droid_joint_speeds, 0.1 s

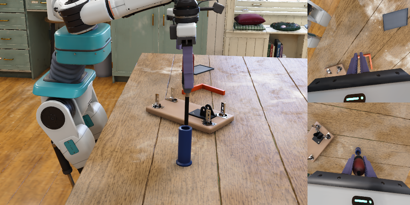R joints 92 70 -73 71 -96 103 0, 479 -547 257, 8 0 -100, -1 -100 0, 32. L joints 100 38 -97 108 -83 87 24, 431 143 188, 0 0 -100, 71 71 0, 9. Torso joints 351. Base. Camera 485 -1640 619, -9 93 -36, 100 10 1

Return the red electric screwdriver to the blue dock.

[-0.04, 0.04, -0.08, 0.04, 0.04, -0.12, 0.02, 1.00, -0.02, 0.00, -0.02, 0.01, -0.02, -0.02, 0.00, 0.92, 0.012, 0.000, 0.000, 0.00]
